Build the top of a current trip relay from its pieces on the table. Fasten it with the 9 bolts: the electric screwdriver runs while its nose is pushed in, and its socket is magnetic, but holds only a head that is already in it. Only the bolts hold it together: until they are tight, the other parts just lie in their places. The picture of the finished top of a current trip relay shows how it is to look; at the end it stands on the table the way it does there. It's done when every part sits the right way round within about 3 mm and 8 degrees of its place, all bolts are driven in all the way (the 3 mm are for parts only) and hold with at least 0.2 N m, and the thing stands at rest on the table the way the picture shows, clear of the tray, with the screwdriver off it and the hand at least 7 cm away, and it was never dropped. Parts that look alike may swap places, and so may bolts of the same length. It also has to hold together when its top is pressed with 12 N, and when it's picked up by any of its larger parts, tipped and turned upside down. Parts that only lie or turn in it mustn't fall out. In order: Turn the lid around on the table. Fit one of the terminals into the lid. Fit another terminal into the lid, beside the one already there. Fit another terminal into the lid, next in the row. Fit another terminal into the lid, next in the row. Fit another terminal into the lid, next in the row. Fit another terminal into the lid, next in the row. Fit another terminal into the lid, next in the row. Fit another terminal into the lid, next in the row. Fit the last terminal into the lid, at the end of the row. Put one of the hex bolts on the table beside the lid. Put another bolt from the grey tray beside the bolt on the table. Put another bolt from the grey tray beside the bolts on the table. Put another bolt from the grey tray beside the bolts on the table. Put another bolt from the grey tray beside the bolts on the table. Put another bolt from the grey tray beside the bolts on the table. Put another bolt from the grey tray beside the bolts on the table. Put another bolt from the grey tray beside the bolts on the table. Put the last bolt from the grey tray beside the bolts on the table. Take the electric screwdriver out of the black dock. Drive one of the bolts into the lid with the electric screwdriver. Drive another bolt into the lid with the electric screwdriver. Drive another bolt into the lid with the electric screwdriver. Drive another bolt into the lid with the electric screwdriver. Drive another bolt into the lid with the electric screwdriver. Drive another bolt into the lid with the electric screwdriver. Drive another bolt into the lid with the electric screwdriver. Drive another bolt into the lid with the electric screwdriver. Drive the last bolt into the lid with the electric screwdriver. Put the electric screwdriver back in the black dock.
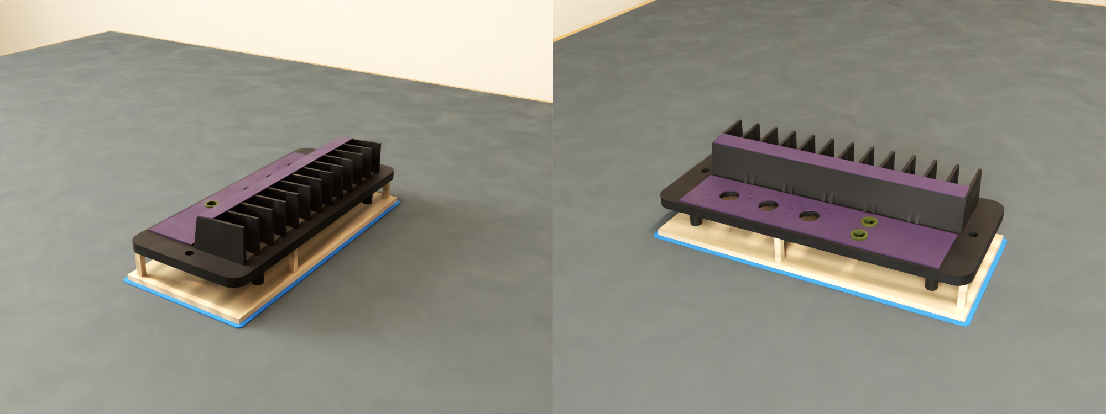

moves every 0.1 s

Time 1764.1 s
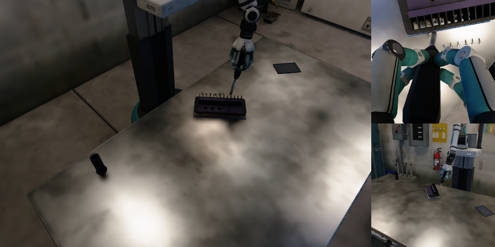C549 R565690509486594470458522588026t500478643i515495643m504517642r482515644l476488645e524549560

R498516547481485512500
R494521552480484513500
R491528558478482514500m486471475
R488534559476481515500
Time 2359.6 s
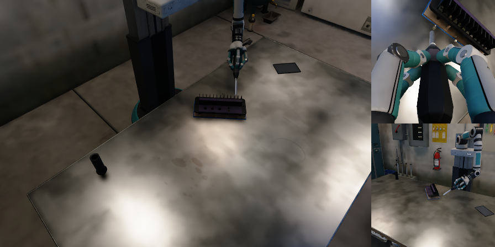C549 R571715541494555416406526524026t500480645i520494645m512518646r487518646l479494645e552581594

Rt498523485
Rt498523486
Rt498523486l537519467
Rt498523486
Rt498523486
Rt498523485
Rt498523485
Rt498523485
Rt498523485
Rt498523486i467508476
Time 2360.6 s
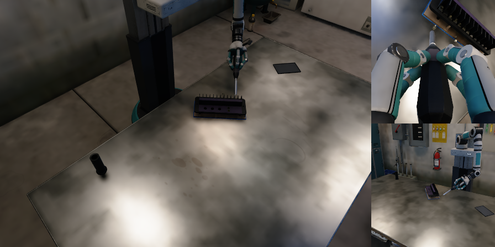C549 R571715541494555416406526524026t500480645i520494645m512518646r487518646l479494645e552581594

R500502501498501500500t498523486
R502508502493502501500t498523486m468472467
R505516504488503502500t498523486
R508523505485505502500t498523485
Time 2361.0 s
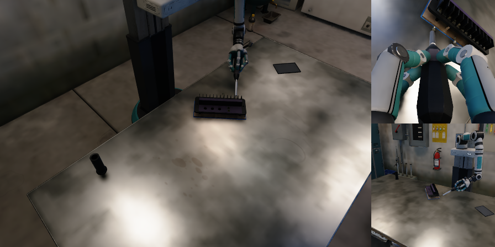C549 R572719541491546412407527524026t500480645i520494645m512518646r487518646l479494645e555590597

R507524504484505502500t498523485
R504519500487504502500t498523485
R501512497492502501500t498523486
R500505496t498523486
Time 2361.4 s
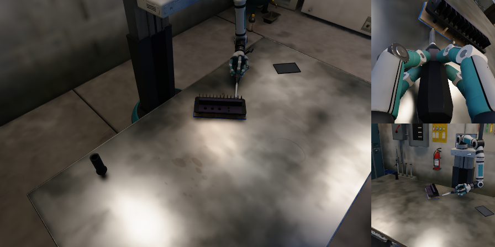C549 R575727541484529406407529524026t500480645i520494645m512518646r487518646l479494645e556610600

R499501496t498523486
Rt498523486
Rt498523485
Rt498523485
Rt498523486
Rt498523486
Rt498523486
Rt498523486
Rt498523486
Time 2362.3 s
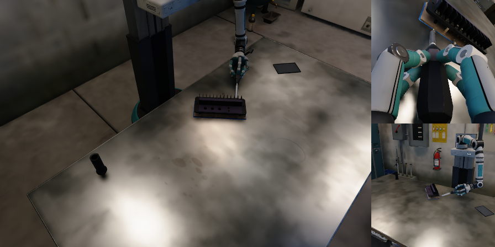C549 R575728540485529406407529524026t500480645i520494645m512518646r487518646l479494645e556611599

Rt498523486
Rt498523486
Rt498523486
Rt498523486
Rt498523486
Rt498523486
Rt498523486
Rt498523486
Rt498523486
Rt498523486
Rt498523486
Rt498523486
Rt498523486
Rt498523486
R498498500t498523486
R497498500t498523486
R497498499t498523486
R497498499t498523486
R498498499t498523486i468507477
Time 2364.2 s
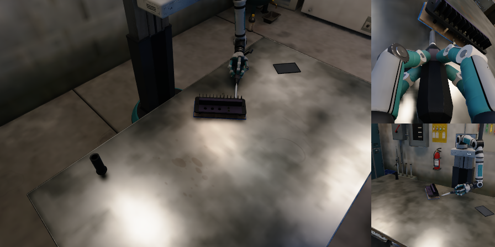C549 R574727540485529406407529524026t500480645i520494645m512518646r487518646l479494645e556611599

Rt498523486
Rt498523486
Rt498523486
Rt498523485
R498498500t498523485
Rt498523485
Rt498523486
Rt498523486
Rt497523485
Rt497523485
Rt497523485
Rt497523486
Rt497523486
Rt497523485
Rt497523485
Rt497523485
Rt497523485
Rt497523485
Rt497523485
Rt497523486r527466462
R499499500t497523486
R499499499t497523485l537519466
R499499499t497523485
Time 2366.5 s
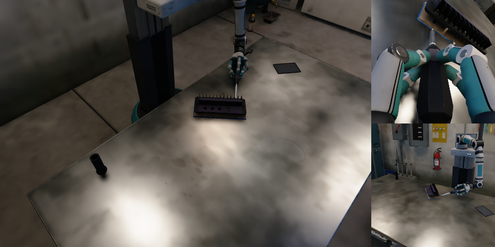C549 R574728540485529406407529524026t500480645i520494645m512518646r487518646l479494645e556611598

Rt497523485
Rt497523485
Rt497523485
Rt497523485
Rt497523485
Rt497523485
Rt497523485
Rt497523485
Rt497523485
Rt497523485
Rt497523485
Rt497523485
Rt497523485
Rt497523485
Rt497523485
Rt497523485
Rt497523485
Rt497523485
Rt497523485
Rt497523485
Rt497523485
Rt497523485
Rt497523485
R499499499t497523485
R498499498t497523485
R498499497t497523485
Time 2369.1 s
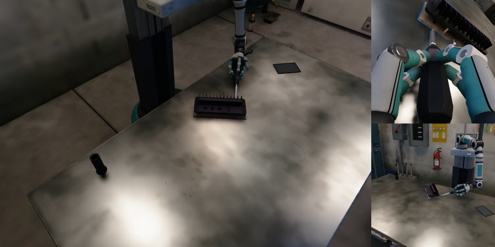C549 R574728539485529406407529524026t500480645i520494645m512518646r487518646l479494645e556611598

R498499497t497523486
R499499497t497523486
R499499497t497523486
R498498497t497523485
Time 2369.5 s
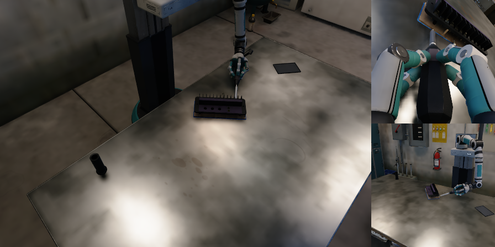C549 R574728538485529406407529524026t500480645i519494645m512518646r487518646l479494645e556612597

R497498498t497523485
R498498499t497523485
Rt497523485
Rt497523486
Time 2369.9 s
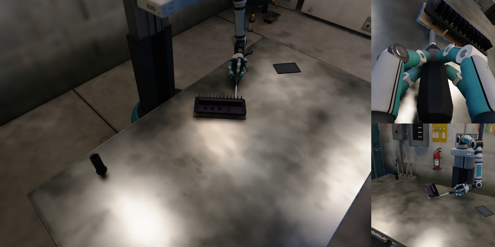C549 R573728537485529406407529524026t500480645i519494645m512518646r487518646l479494645e556611597

Rt497523486
Rt497523485
R499499499t497523485
Rt497523485
Rt497523485
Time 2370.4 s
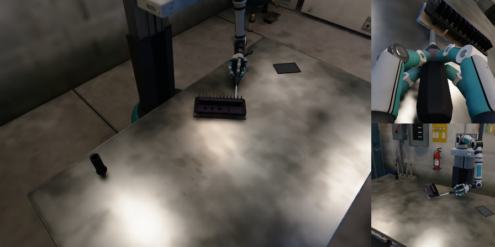C549 R574728537485529406407529524026t500480645i519494645m512518646r487518646l479494645e556611596

Rt497523485
Rt497523485
Rt497523486
R498498499t497523486
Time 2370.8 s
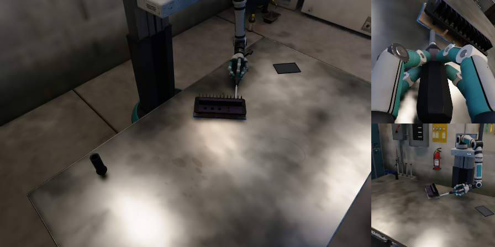C549 R574728537485529405407529524026t500480645i519494645m512518646r487518646l479494645e556611596

Rt497523485
Rt497523485
R499498499t497523485
R499497499t497523485
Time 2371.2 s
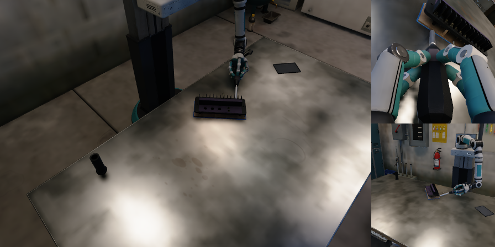C549 R574728537485529405407529524026t500480645i519494645m512518646r487518646l479494645e556611596

Rt497523486
Rt497523486
Rt497523486
Rt497523486
Rt497523485
Rt497523485
Rt497523486
Rt497523486
Rt497523486
Rt497523486
Rt497523486
Rt497523486
Rt497523486
Rt497523486
Rt497523486
Rt497523486
Rt497523486
Rt497523486
Rt497523486
Rt497523486
Rt497523486
Rt497523486
Rt497523486
Rt497523486
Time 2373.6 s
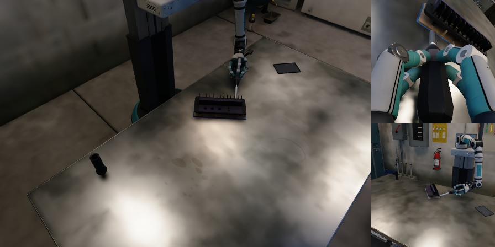C549 R574727537485529406407529524026t500480645i520494645m512518646r487518646l479494645e556611596

R499498501t497523486
R499498502t497523486
R499492503503501500500t497523485
R499484504508501499500t497523485
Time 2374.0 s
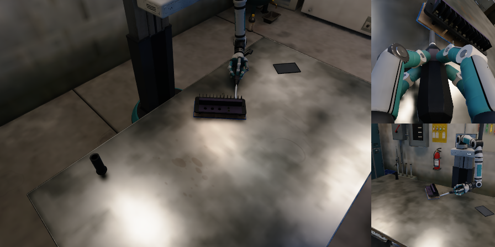C549 R574727538484530406407529525026t500480645i520494645m512518646r487518646l479494645e556609597

R500477503512500498500t497523485r527465462
R499476502514500498500t497523486i469508478
R498478502513500498500t497523486
R498482502511501498500t497523486
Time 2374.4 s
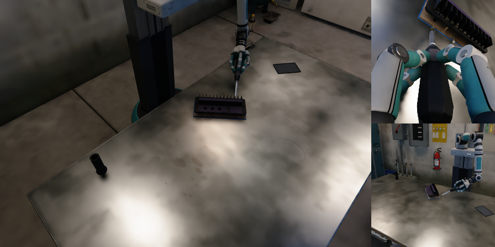C549 R574719539485546412408526529026t500480645i520494645m512518646r487518646l479494645e555590594

R499488501507500499500t497523485m469472467
Rt497523485
Rt497523485
Rt497523485
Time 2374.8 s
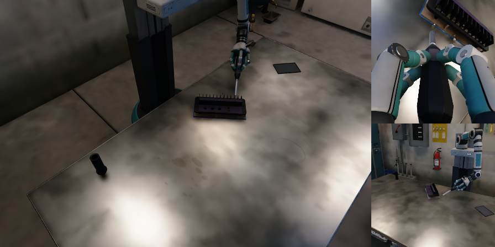C549 R574716539486553417408524531026t500480645i520494645m513518646r487518646l479494645e553585593

Rt497523485
Rt497523485
Rt497523485
Rt497523485
Rt497523486
Rt497523485
Rt497523485
Rt497523485
Rt497523485
Rt497523485
Rt497523485
Rt497523485
Rt497523485
Rt497523485
Rt497523485
Rt497523485
Rt497523485
Rt497523485
Rt497523485
Rt497523485
Rt497523485
Rt497523485
Rt497523485
Rt497523485
Rt497523485i469507478
Rt497523485
Rt497523485
Rt497523485m468472467
Rt497523485
Rt497523485
Rt497523485
Rt497523485
Rt497523485
Rt497523485
Rt497523485
Rt497523485
Rt497523485
Rt497523485
Rt497523485
Rt497523485
R500498499500501500500t497523485
R502497496500503500500t497523485
R504497492500505500500t497523485
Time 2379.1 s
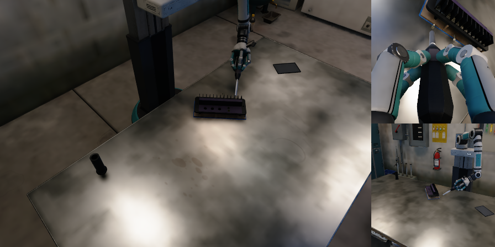C549 R574716539484553417409524533026t500480645i520494645m512518646r487518646l479494645e553585592

R506497488501506499500t497523485
R506497487501506499500t497523485
R504498489500504500500t497523485
R501499492500503500500t497523485
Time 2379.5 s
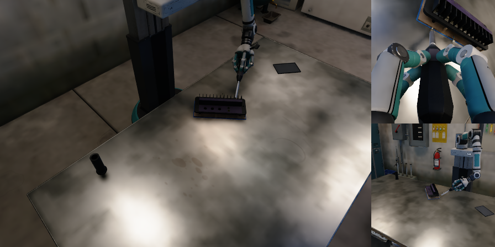C549 R577715534478554419412524541026t500480645i520494645m512518646r487518646l479494645e553587588

R500500496t497523485
R499500498t497523485
Rt497523485
Rt497523485
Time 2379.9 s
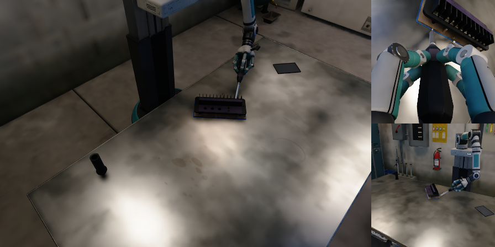C549 R577716532477554419412524542026t500480645i520494645m512518646r487518646l479494645e553587587

R499498500t497523485
Rt497523485
Rt497523485
Rt497523485
Rt497523485
Rt497523485
R498499499t497523485
R498500498t497523485
R498500498t497523485
R499500498t497523485
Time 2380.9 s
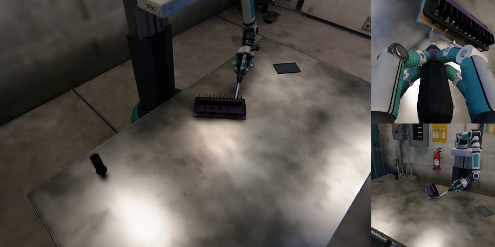C549 R577716532477554419412524542026t500480645i520494645m512518646r487518646l479494645e553588587

Rt497523485
R498500499t497523485
R498500498t497523485
R498500498t497523485
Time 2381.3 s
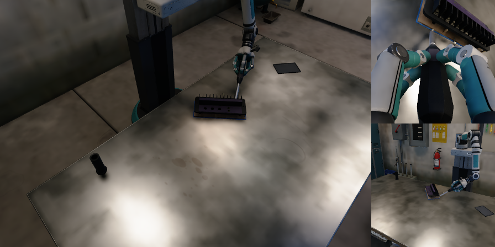C549 R577717531477554419412524542026t500480645i520494645m512518646r487518646l479494645e554588586

R498500498t497523485
Rt497523485
Rt497523485
Rt497523485
Rt497523485
Rt497523485
Rt497523485
R498499499t497523485
Rt497523485
Rt497523485
Rt497523485
Rt497523485
Rt497523485
Rt497523485
Rt497523485
Rt497523485
Rt497523485
Rt497523485
Rt497523485
Rt497523485
Rt497523485r526465462
Rt497523485
Rt497523485
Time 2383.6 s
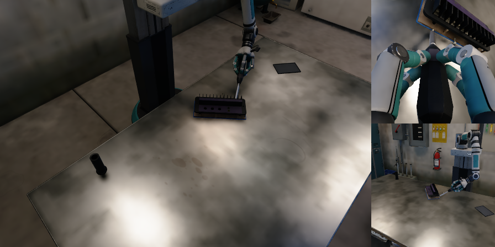C549 R577717531477554419412524542026t500480645i520494645m512518646r487518645l479494645e554588586

Rt497523485l536520467
Rt497523485
Rt497523485
Rt497523485l536519467
Rt497523485
Rt497523485
Rt497523485
Rt497523485
Rt497523485
Rt497523485
Rt497523485
Rt497523485
Rt497523485
Rt497523485
Rt497523485
Rt497523485
Rt497523485
Rt497523485l537519467
Rt497523485
Rt497523485
Rt497523485
Rt497523485
Rt497523485
Rt497523485
Rt497523485
Rt497523485
Rt497523485
Rt497523485
Rt497523485
Rt497523485
R498498499t497523485
R498498499500499500500t497523485r527466462
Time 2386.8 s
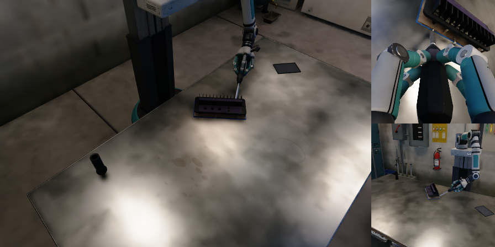C549 R577717531477554419412524542026t500480645i520494645m512518646r487518646l479494645e554588586

R498498500t497523485
R498498501t497523485
R498498501t497523485
R498499502t497523485l537519466
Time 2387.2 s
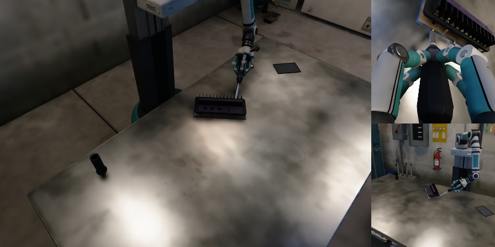C549 R577717531477554419412524541026t500480645i520494645m513518646r487518646l479494645e553588586

Rt497523485
Rt497523485
Rt497523485
R499498500t497523485
Rt497523485
Rt497523485l537518466
Rt497523485
Rt497523485r526465462
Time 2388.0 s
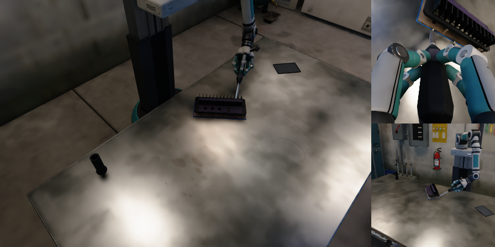C549 R577717532477554419412524541026t500480645i520494645m513518646r487518646l479494645e554588587

Rt497523485
Rt497523485
Rt497523485l537518467
Rt497523485
Rt497523485
Rt497523485
Rt497523485
Rt497523485
Rt497523485
Rt497523485
Rt497523485
Rt497523485
Rt497523485
Rt497523485
Rt497523485
Rt497523485
Rt497523485
Rt497523485
Rt497523485
Rt497523485
Rt497523485
Rt497523485
Rt497523485
Rt497523485
Rt497523485
Rt497523485
Rt497523485
Rt497523485
Rt497523485
Rt497523485
Rt497523485
Rt497523485l537519467
Rt497523485
Rt497523485
Rt497523485
Rt497523485
Rt497523485
Rt497523485
Rt497523485
R499499501t497523485
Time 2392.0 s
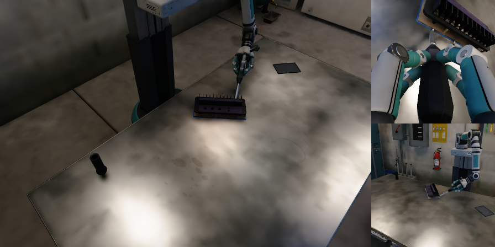C549 R577717532477554419412524541026t500480645i520494645m512518646r487518646l479494645e554588587

R499500500t497523485l537518467
Rt497523485
R498499499t497523485
Rt497523486
R499499499t497523485
R499500499499500500500t497523485
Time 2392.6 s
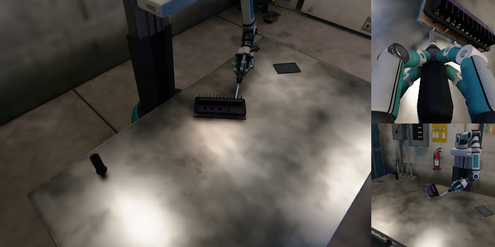C549 R577718532477554419412524541026t500480645i520494645m512518646r487518646l479494645e554589587

R498501500498500500500t497523485
R498502500497500501500t497523485
Rt497523485
Rt497523486
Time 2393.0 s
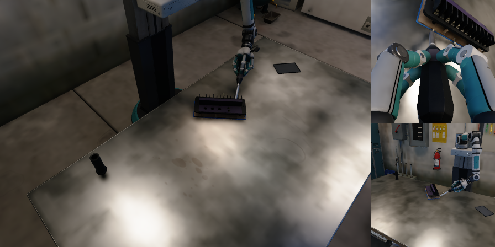C549 R577718532477552418412525540026t500480645i520494645m512518646r487518645l479494645e554591587

Rt497523485
Rt497523486
Rt497523486
Rt497523486
Rt497523485
Rt497523485
Rt497523485
Rt497523486
Rt497523486
Rt497523486
Rt497523485
Rt497523485
Rt497523485
Rt497523486
Rt497523486
Rt497523486l536519468
Rt497523485
Rt497523485
Rt497523485
Rt497523485
Rt497523485
Rt497523485
Rt497523485
Rt497523485
Rt497523485
Rt497523485
Rt497523485
Rt497523485
Rt497523485
Rt497523485
Rt497523485
Rt497523485
Rt497523485
Rt497523485
Rt497523485
Rt497523485
Rt497523485l537518467
Rt497523485
Rt497523485r527466463l537518468
Rt497523485
Rt497523485m468472466
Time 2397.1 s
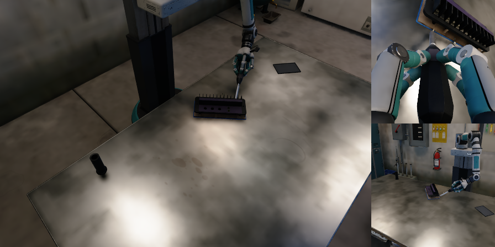C549 R577718532477552418412525540026t500480645i520494645m512518646r487518645l479494645e554591587

Rt497523485l537518467
Rt497523485
Rt497523485
Rt497523485
R498497498501500499500t497523485
R498495498502500499500t497523485
R498494498502500499500t497523485
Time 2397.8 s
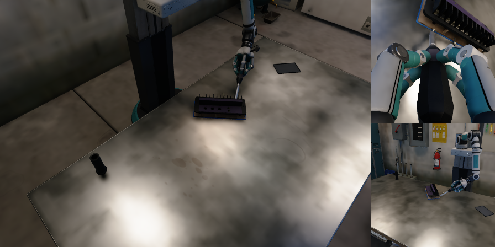C549 R577717531477554419412525541026t500480645i520494645m512518646r487518646l479494645e554589587

R498495500t497523485
R499496501501500500500t497523485
R499497501t497523485i469508478
Rt497523485
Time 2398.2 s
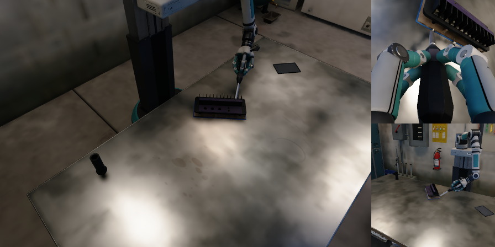C549 R577717531477555419412524541026t500480645i520494645m512518646r487518646l479494645e553587586

Rt497523485
Rt497523485
Rt497523485
Rt497523485
Rt497523485
Rt497523485
Rt497523485
Rt497523485
Rt497523485
Rt497523485
Rt497523485
Rt497523485
Rt497523485
Rt497523485
Rt497523485
Rt497523485
Rt497523485
Rt497523485
Rt497523485
Rt497523485
Rt497523485
Rt497523485
Rt497523485
Rt497523485
Rt497523485
Rt497523485
Rt497523485
Rt497523485
Rt497523485
Rt497523485
Rt497523485
Rt497523485
Rt497523485
Rt497523485
Rt497523485
Rt497523485
Rt497523485r526465463l537519467
Rt497523485
Rt497523485
Rt497523485l536518468
Rt497523485
